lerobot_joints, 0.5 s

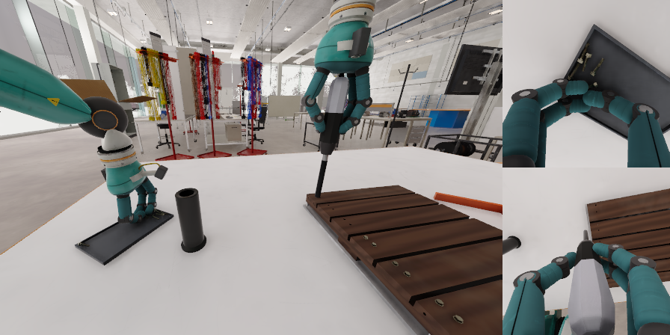R joints 114 66 -84 100 -76 84 -32, 506 -179 223, 3 1 -100, 0 -100 -1, 18, tips 0 -18 144, 12 16 146, -12 18 146. L joints 99 59 -102 87 -90 54 -129, 559 229 3, 12 -3 -99, -99 -1 -12, 0, tips 0 5 128, 12 -6 131, -12 -2 128. Torso joints 437. Base. Head -4 20. Camera 197 -7 255, 94 -7 -34, -8 -100 0
{"right_j1.pos": 114.3, "right_j2.pos": 66.1, "right_j3.pos": -84.4, "right_j4.pos": 100.4, "right_j5.pos": -76.2, "right_j6.pos": 83.9, "right_j7.pos": -31.9, "right_grip.pos": 15, "right_thumb_x.pos": 0.0, "right_thumb_y.pos": -18.4, "right_thumb_z.pos": 144.2, "right_index_x.pos": 11.5, "right_index_y.pos": 16.1, "right_index_z.pos": 145.9, "right_middle_x.pos": -11.5, "right_middle_y.pos": 17.9, "right_middle_z.pos": 145.6, "left_j1.pos": 98.8, "left_j2.pos": 58.6, "left_j3.pos": -101.5, "left_j4.pos": 87.4, "left_j5.pos": -89.9, "left_j6.pos": 53.8, "left_j7.pos": -128.6, "left_grip.pos": 0, "left_thumb_x.pos": 0.0, "left_thumb_y.pos": 5.0, "left_thumb_z.pos": 128.0, "left_index_x.pos": 11.5, "left_index_y.pos": -6.1, "left_index_z.pos": 131.0, "left_middle_x.pos": -11.5, "left_middle_y.pos": -1.7, "left_middle_z.pos": 128.4, "t1.pos": 436.7, "forward.pos": 0.0, "left.pos": 0.0, "turn_left.pos": 0.0, "pan.pos": -4.3, "tilt.pos": 20.0}

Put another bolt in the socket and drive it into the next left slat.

{"right_j1.pos": 114.4, "right_j2.pos": 66.1, "right_j3.pos": -84.4, "right_j4.pos": 100.4, "right_j5.pos": -76.1, "right_j6.pos": 84.0, "right_j7.pos": -32.0, "right_grip.pos": 3, "right_thumb_x.pos": 0.0, "right_thumb_y.pos": 8.4, "right_thumb_z.pos": 130.6, "right_index_x.pos": 11.5, "right_index_y.pos": -6.9, "right_index_z.pos": 134.9, "right_middle_x.pos": -11.5, "right_middle_y.pos": -5.8, "right_middle_z.pos": 133.9, "left_j1.pos": 100.7, "left_j2.pos": 60.4, "left_j3.pos": -100.6, "left_j4.pos": 89.3, "left_j5.pos": -88.8, "left_j6.pos": 56.0, "left_j7.pos": -128.8, "left_grip.pos": 0, "left_thumb_x.pos": 0.0, "left_thumb_y.pos": -3.2, "left_thumb_z.pos": 122.7, "left_index_x.pos": 11.5, "left_index_y.pos": 4.1, "left_index_z.pos": 125.2, "left_middle_x.pos": -11.5, "left_middle_y.pos": 2.5, "left_middle_z.pos": 125.8, "t1.pos": 436.9, "forward.pos": -0.2, "left.pos": 0.1, "turn_left.pos": 0.0, "pan.pos": -4.2, "tilt.pos": 20.0}
